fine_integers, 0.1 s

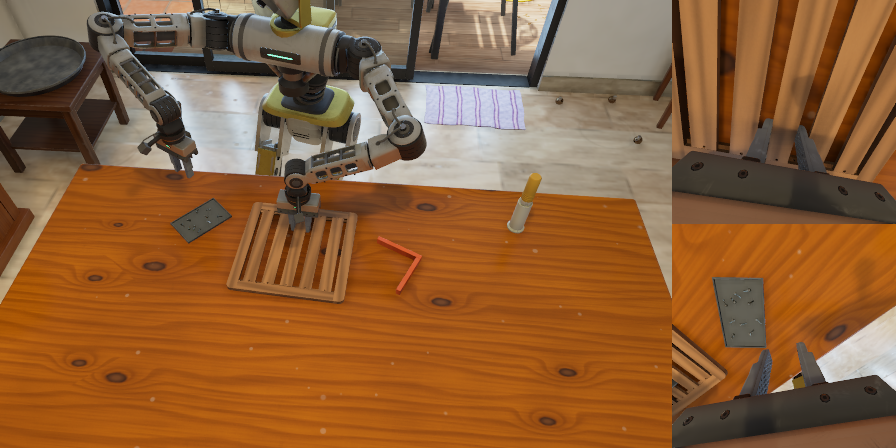R 387 -200 122, 0 0 -100, -26 -97 0, 36. L 393 151 16, 0 0 -100, 17 -98 0, 31. Base. Camera 1267 555 1171, -61 -21 -77, -32 95 0
38730,-19979,12197,-31131,4079,49,3553,39330,15138,1639,31273,2750,14,3128,0,0,0

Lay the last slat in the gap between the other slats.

38729,-20003,12223,-31131,4079,46,3553,39330,15137,1539,31284,2721,9,4528,0,1,1
